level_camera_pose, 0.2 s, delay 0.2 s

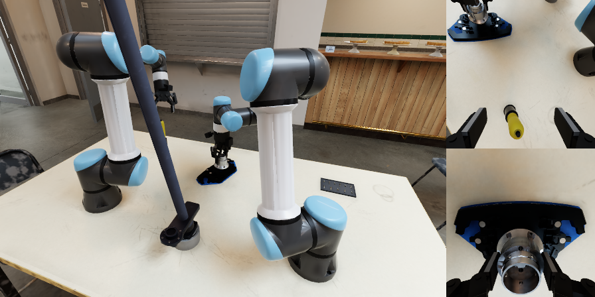R -2 590 984, 0 100 0, 61 0 79, 55. L -298 415 1161, 12 89 -43, -78 -19 -60, 85. Camera 682, 0 48 88, 100 -1 0
R499647496500600500561500579055 L426604540512589457422481440085

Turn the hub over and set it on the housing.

R499649496500600500561500579046 L412600543506597477452483414085
